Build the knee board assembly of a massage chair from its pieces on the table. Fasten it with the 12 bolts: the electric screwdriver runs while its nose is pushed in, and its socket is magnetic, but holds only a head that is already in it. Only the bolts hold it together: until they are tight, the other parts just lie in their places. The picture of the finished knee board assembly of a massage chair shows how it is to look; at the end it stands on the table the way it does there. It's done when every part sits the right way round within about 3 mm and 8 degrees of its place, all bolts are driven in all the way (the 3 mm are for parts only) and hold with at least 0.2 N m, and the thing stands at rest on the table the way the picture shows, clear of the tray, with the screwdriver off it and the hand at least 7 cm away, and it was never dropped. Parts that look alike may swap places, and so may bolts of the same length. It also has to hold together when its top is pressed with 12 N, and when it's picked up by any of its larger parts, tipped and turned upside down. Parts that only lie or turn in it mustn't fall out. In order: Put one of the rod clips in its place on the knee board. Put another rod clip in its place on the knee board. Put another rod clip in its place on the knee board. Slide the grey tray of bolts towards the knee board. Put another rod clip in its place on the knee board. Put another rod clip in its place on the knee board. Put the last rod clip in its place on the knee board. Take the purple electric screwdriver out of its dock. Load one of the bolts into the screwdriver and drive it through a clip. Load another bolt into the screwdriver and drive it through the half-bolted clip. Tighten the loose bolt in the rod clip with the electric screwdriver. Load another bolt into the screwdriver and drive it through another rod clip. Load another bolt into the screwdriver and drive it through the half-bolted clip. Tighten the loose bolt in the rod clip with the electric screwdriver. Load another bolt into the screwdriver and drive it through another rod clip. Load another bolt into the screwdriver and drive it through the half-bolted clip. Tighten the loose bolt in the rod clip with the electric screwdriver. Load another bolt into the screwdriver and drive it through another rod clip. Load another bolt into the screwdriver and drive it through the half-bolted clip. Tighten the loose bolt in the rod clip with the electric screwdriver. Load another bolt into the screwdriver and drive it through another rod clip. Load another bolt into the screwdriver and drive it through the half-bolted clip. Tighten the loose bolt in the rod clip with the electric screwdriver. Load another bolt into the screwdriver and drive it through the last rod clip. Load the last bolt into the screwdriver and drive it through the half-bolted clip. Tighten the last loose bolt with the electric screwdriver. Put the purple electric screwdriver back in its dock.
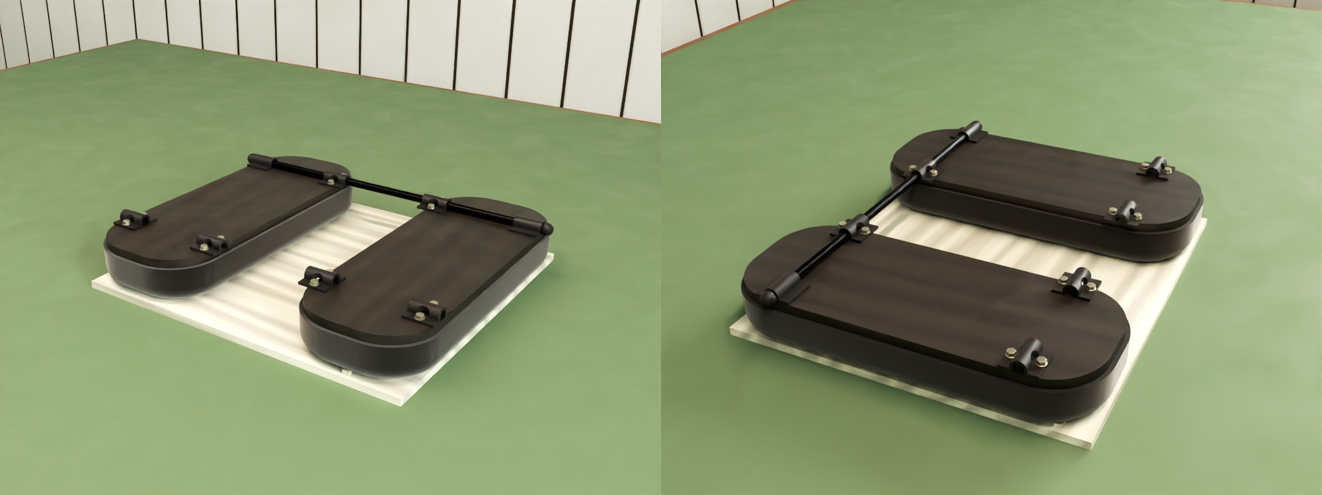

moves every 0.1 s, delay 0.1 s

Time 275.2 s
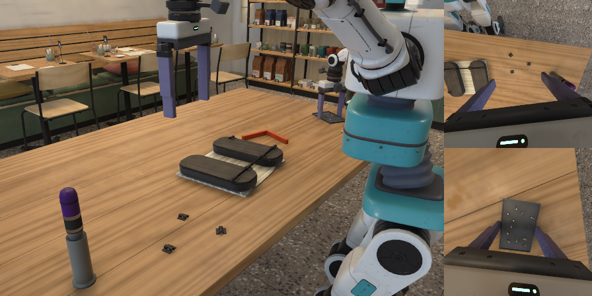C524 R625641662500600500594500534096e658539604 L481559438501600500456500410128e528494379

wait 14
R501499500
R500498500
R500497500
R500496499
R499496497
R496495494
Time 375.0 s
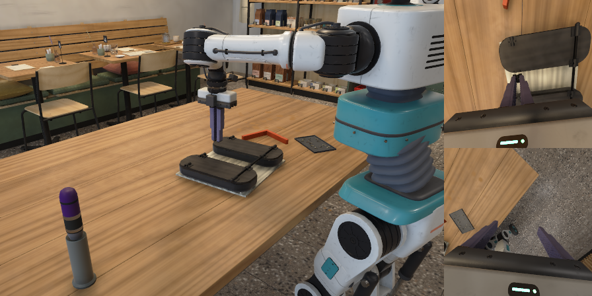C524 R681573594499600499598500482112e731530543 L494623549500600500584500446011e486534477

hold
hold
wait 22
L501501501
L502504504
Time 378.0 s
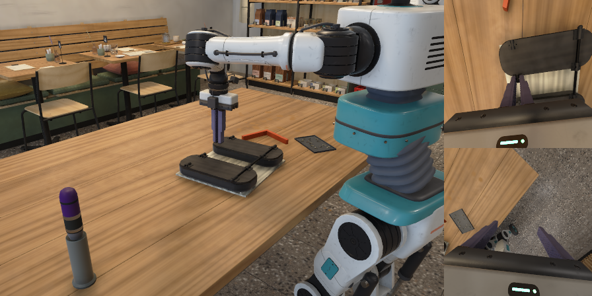C524 R682573594499600499598500482112e731530544 L496627551500600499585500447011e488537481

L500507501
L500504500
hold
hold
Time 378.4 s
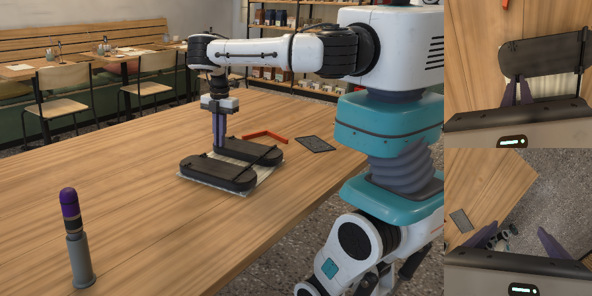C524 R682573594499600499598500482112e731530544 L496629552500600500585500447011e488538481

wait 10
L500500500500500500514
L500500500500500500510
hold
hold
hold
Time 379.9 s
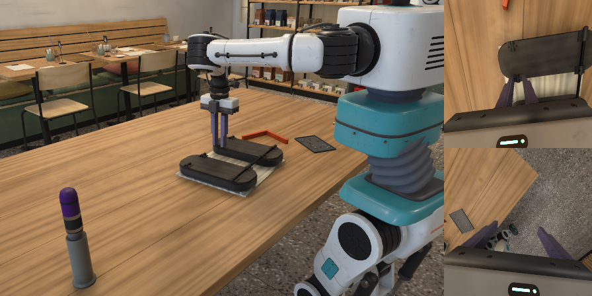C524 R682573594499600499598500482112e731530544 L496629552500600500585500447021e488538481

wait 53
L500499500500500500540
L500492500500500500540
L499484499500500500540e498489496
Re500500500 L495475490500501500540
L491469480500502500523
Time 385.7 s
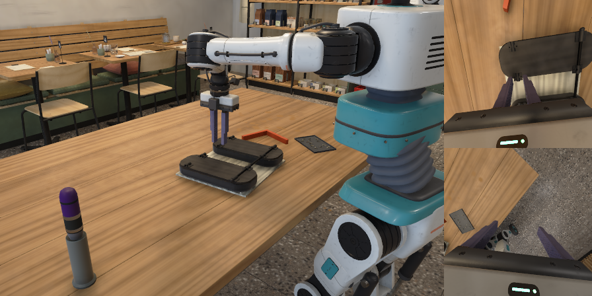C524 R682573594499600499598501482112e731530543 L496624551500600500585500447050e487534479

L487469471500505500500
L485471465500507500500
L483475461500508499500e491486459
Re500500500 L482476460499508499500
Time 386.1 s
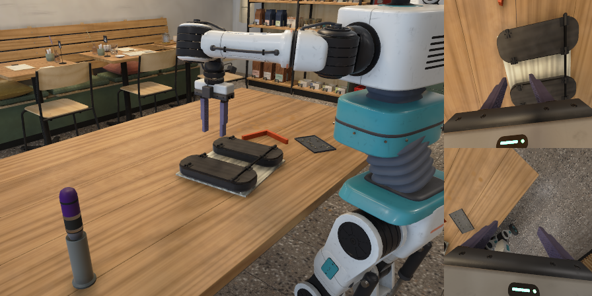C524 R682573594499600499598500482112e731531544 L490611538499600501580501440062e482527462

L480478458499509500500
L479480457499510500500
L479483457499509499500
L480483458499509500500
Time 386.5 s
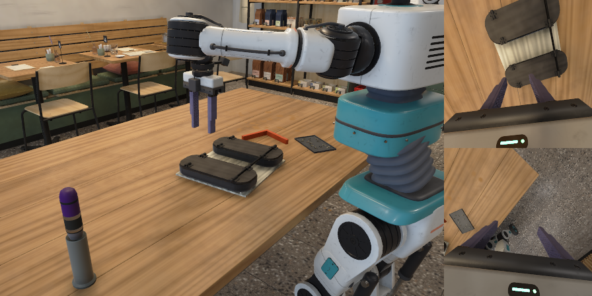C524 R682573594499600499598501482112e731530544 L481602519500600501571501430062e481525442

L481485457499509500500
L480487456499509500500
L479487457499509500500
L478487457499509500500
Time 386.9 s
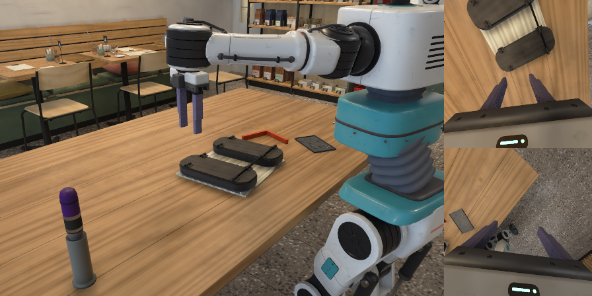C524 R682573594499600499598501482112e731530544 L473596500500600501561501420062e485528424

L478488457499510500500
L478488458500509500500
L479489458499509500500
L479489457499509500500
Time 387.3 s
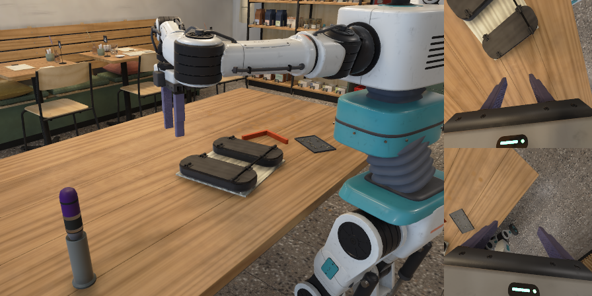C524 R682573594499600499598501482112e731530544 L464591484500600501550501414062e489530413

L479489456499509500500
L479489456499509500500
L479490457499510500500e512510484
L479491457499510500500
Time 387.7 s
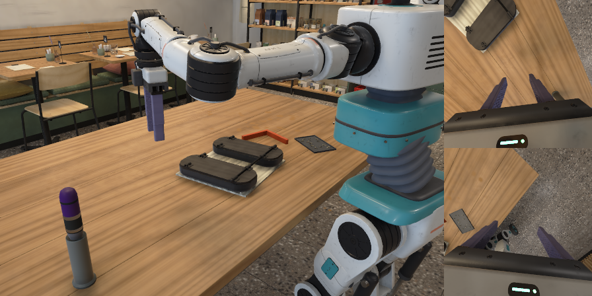C524 R682573594499600499598501482112e731531544 L454585463501600501536501407062e497535401

L479492457499509500500
L478491456500509501500
L479491454499509501500
L479490454499509500500e504505496
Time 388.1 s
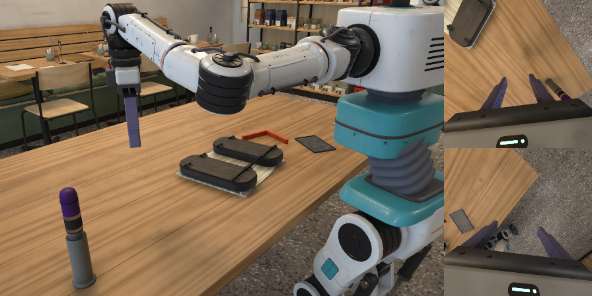C524 R681573594499600499598501482112e731531544 L445581443500600501522501403062e501537396

Re500496499 L479491456499509500500
L479492457499509501500e500500500
L479493456499509501500
L478493456499509501500
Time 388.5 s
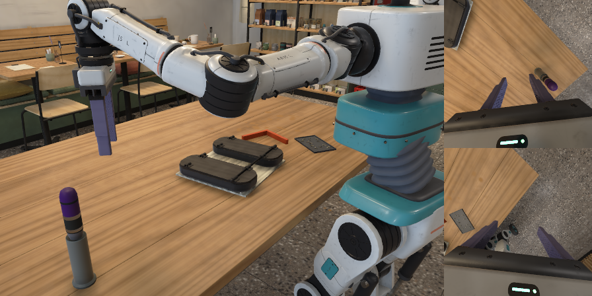C524 R682573594499600499598500482112e731531544 L437578424501600501509501400062e501537396

L478493459499508501500
L480495461499505501500
L483497467499503501500
L486499474
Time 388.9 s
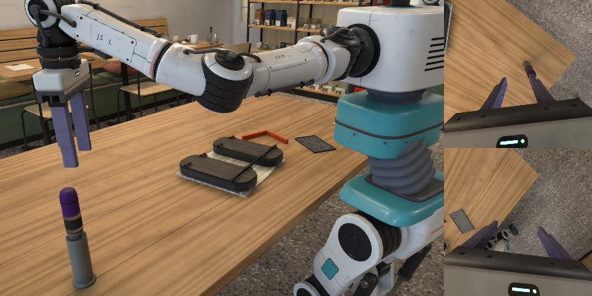C524 R682573594499600499598501482112e731531544 L428575406501600502499502400062e498534400

L490502483498501501500
L494505491
L497504497
L499502499
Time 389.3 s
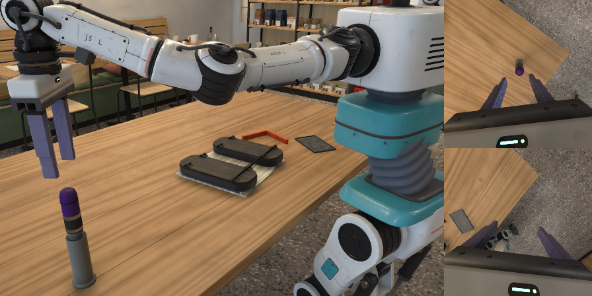C524 R682573594499600499598501482112e731531544 L425577400501600501497501400062e496533402

hold
hold
hold
hold
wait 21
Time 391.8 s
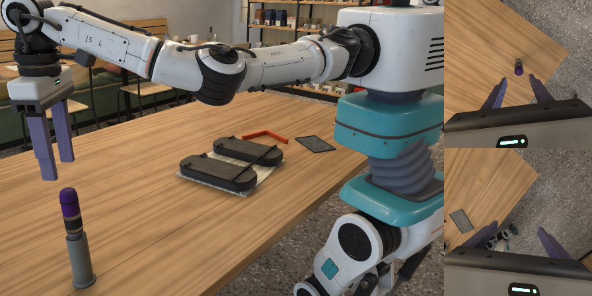C524 R682573594499600499598500482112e731531544 L425577400500600500498500400062e496533402

hold
L502507499
L504516498
L505526497
L506534497
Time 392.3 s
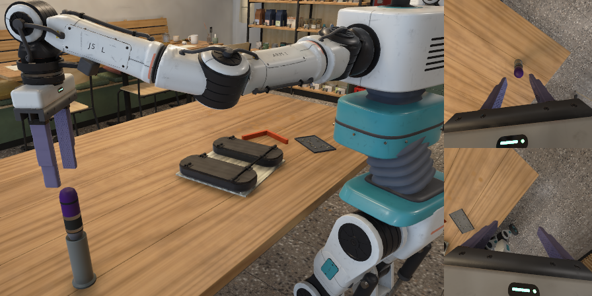C524 R682573594499600499598500482112e731531544 L426581399500600500498500400062e498534400

L505539498e510511489
L503539499
L500535501
L500531500
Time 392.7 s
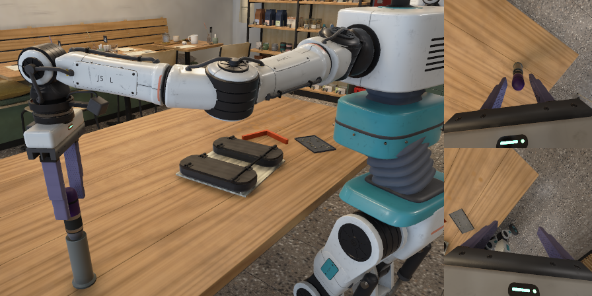C524 R681573594499600499598501482112e731531544 L428600398500600500498500400062e503538395

L500525500
L500519500
L500510500
L500503500
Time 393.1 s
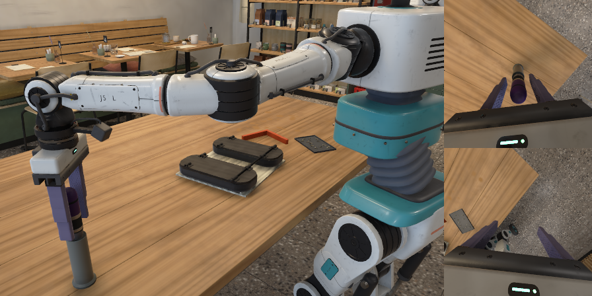C524 R681573594499600499598500482112e731531544 L427608398500600500498500400062e503539395

hold
L500500500500500500460
L500500500500500500460
L500500500500500500460
L500500500500500500460
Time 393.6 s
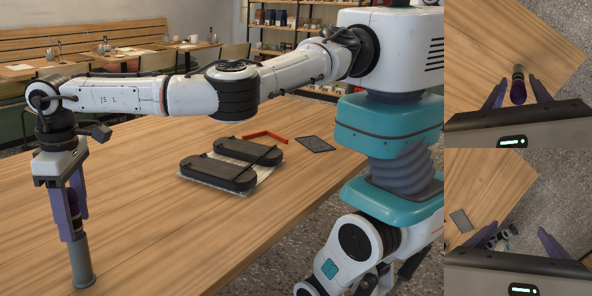C524 R682573594499600499598500482112e731531544 L428609398500600500498500400050e503539395

L500500500500500500461
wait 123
R496503499
R488507496500499500500
R479513493499497500500
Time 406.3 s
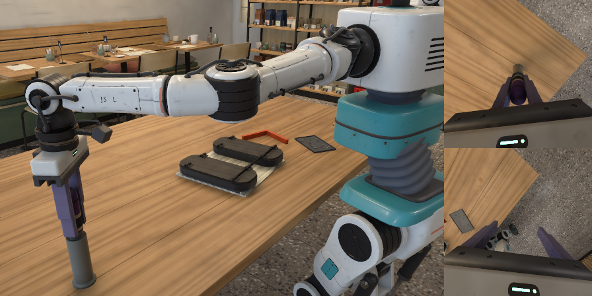C524 R680574594499600499598500482112e731531544 L428608398500600500498500400032e503539395

R470519491498493500500
R464522490498489500500
R462523489498486501500
R461522488497485501460
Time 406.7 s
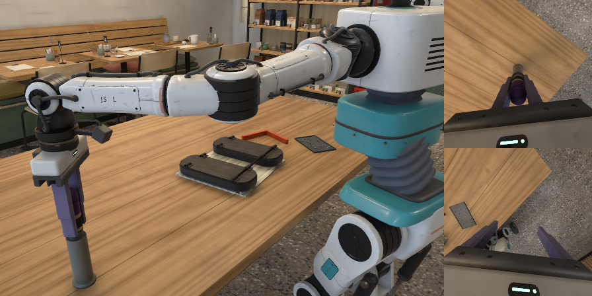C524 R667582590500600497600500495112e727531552 L428608398500600500498500400032e503539395

R460522488497484500460
R459522488497484500460
R459523487497484501460e475503533
R459523487497484500460 Le499502502
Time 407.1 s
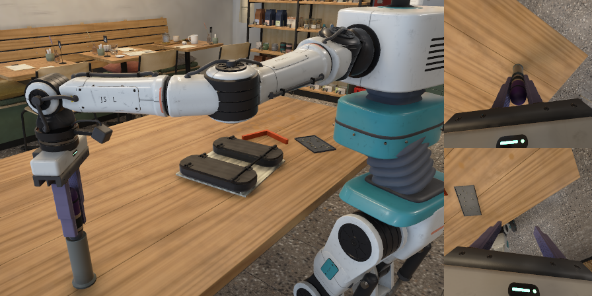C524 R649592584502600492598500519069e717533567 L428608398500600500498500400032e503539395

R459522487497484500460
R460523488497485500468
R461523489497485499500
R461523490498484499500
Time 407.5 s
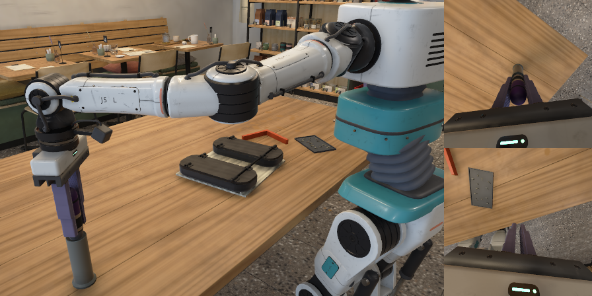C524 R634601579505599488592500539007e705535578 L428608398500600500498500400032e503540395

R460523490498484500500
R460523489497484499500e453514520
R460523490498484499500 Le499500500
R461524491498484499500
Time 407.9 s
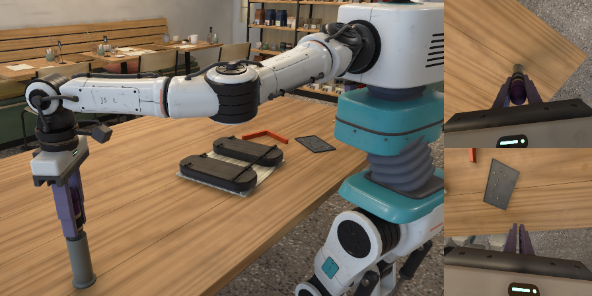C524 R617612574510598486580500560007e684542588 L428608398500600500498500400032e503540395

R462526490498484499500
R465529490498486499500
R468528492499488499500
R474526493499491499500
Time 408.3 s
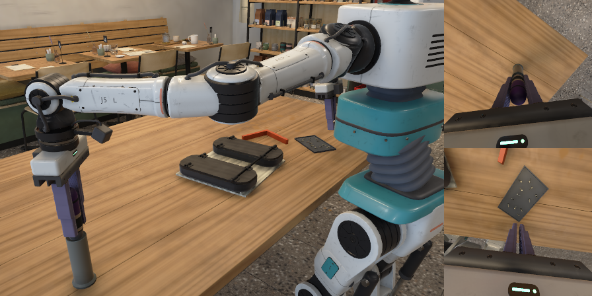C524 R600623570517598486564500577007e663549591 L428608398500600500498500400032e503540395

R480523495500494500500
R488520497
R494515500
R498510500
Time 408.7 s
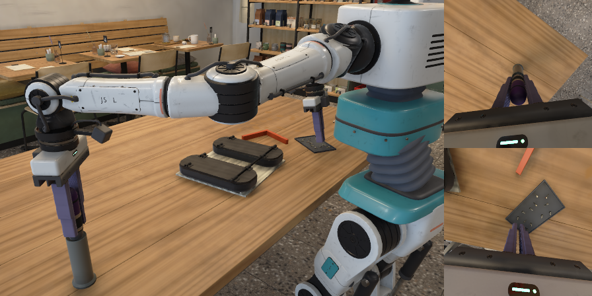C524 R591634568519597487556500583007e651555589 L428608398500600500498500400032e503540395

hold
hold
hold
hold
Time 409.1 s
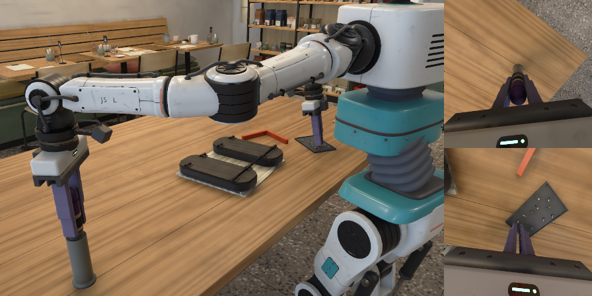C524 R591636568519597487556500583007e651556589 L428608398500600500498500400032e503540395

hold
hold
hold
R500501500
hold
hold
R500500500
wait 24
R500501500
R501506498
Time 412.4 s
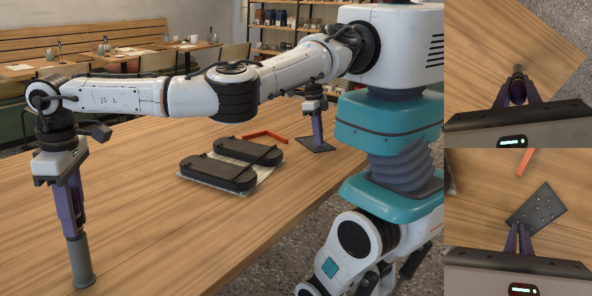C524 R591636568519597487556500583007e651556589 L428608398500600500498500400032e503540395

R502510497
R501510498
R499507499
R499504500
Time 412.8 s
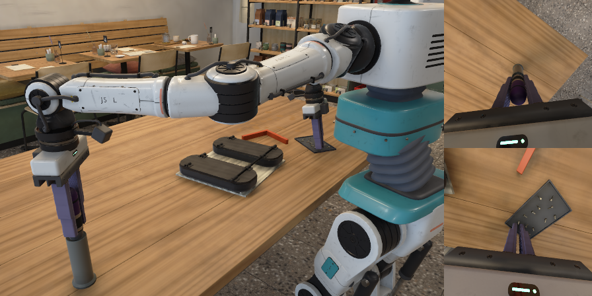C524 R591640567519597487556500583007e651558588 L428608398500600500498500400032e503540395

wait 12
R500502501
R500502502500501500493
hold
R500502502500500500500
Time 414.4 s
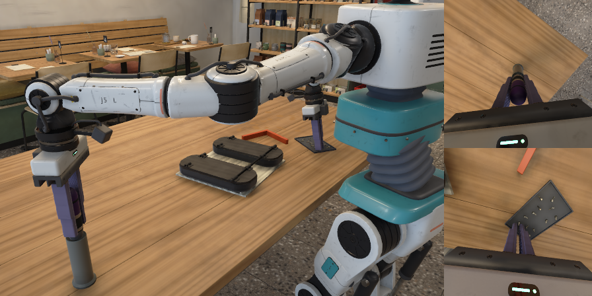C524 R591640567519597487556500583007e651558588 L428608398500600500498500400032e503540395

hold
hold
hold
hold
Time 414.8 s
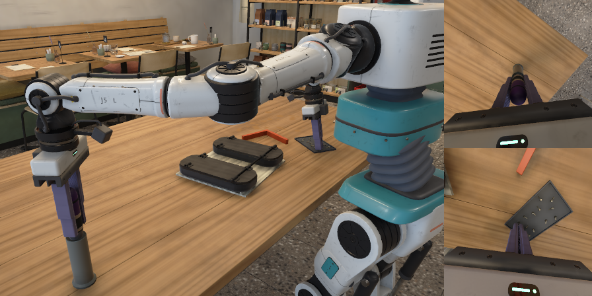C524 R591640567519597487556501583002e651558588 L428608398500600500498500400032e503540395

hold
hold
hold
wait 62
R500497501
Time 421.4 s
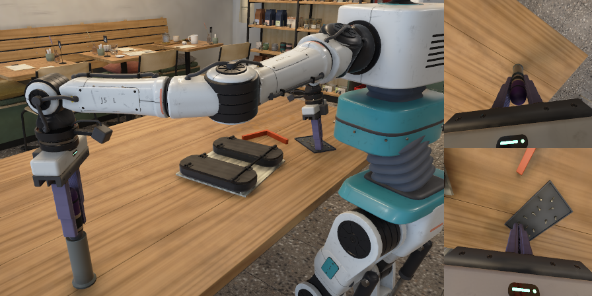C524 R591640567519597487556501583002e651558588 L428608398500600500498500400032e503540395

R500488501
R497475500501500501500
R493463498502498503500
R486458494504496506500
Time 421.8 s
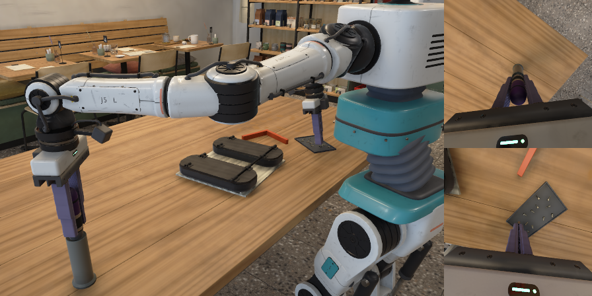C524 R590630567516598489555500583002e651554590 L428608398500600500498500400032e503540395

R477459488506494510500
R471464483507493512500
R466470481508492513500
R463475479507492514500
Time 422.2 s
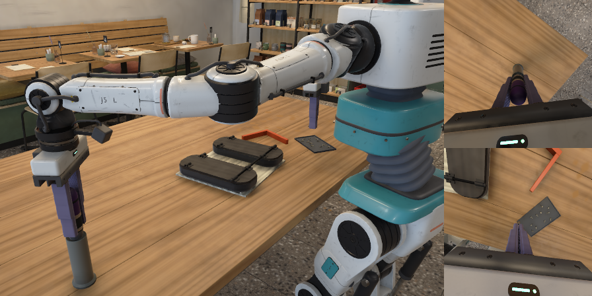C524 R578614561500600500546500589002e646548591 L428608398500600500498500400032e503540395

R461479477506492515500e479492498
R460482477506492515500
R460486477506491515500
R459489477506491516500
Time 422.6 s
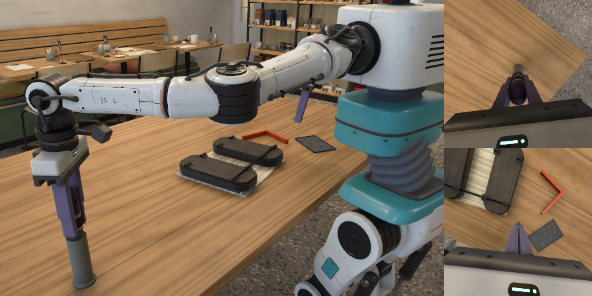C524 R561606551478597508535500594002e636545589 L428608398500600500498500400032e503540395

R458491477505492516500
R457493476504492516500
R457496477504492517500
R458498477504492517500
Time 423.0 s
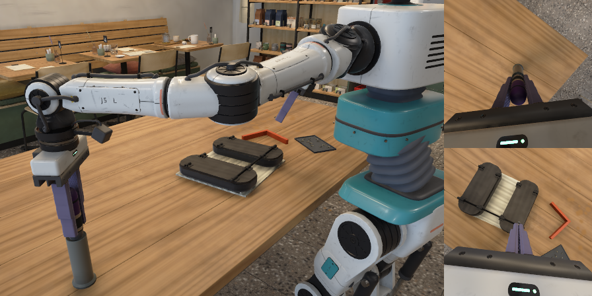C524 R542603540454588511523500597002e627547585 L428608398500600500498500400032e503540395

R459500478503492516500
R458503478502492516500
R457506478502492517500
R458509478502492517500
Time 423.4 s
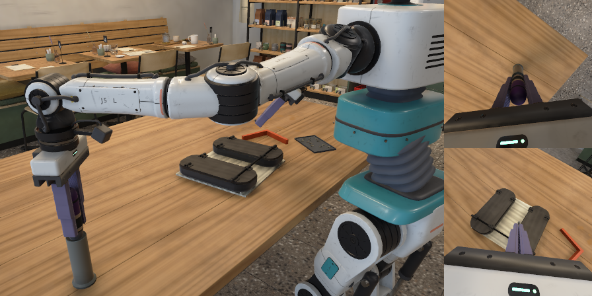C524 R524604530433574507511500599002e620554579 L428608398500600500498500400032e503540395

R460511478501491517500
R461516479501491517500
R462521479500492517500
R467527481500493515500
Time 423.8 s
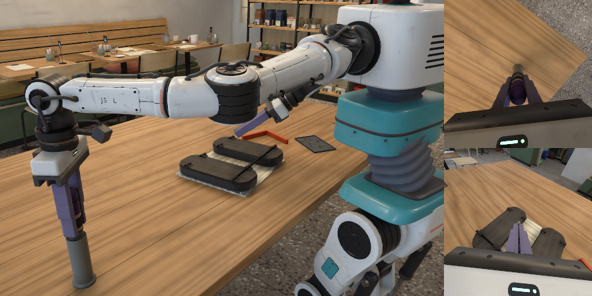C524 R506610520417556499498500600002e617565572 L428608398500600500498500400032e503540395

R475532486500495511500
R484534492500497507500
R493533497
R498528499e507519486
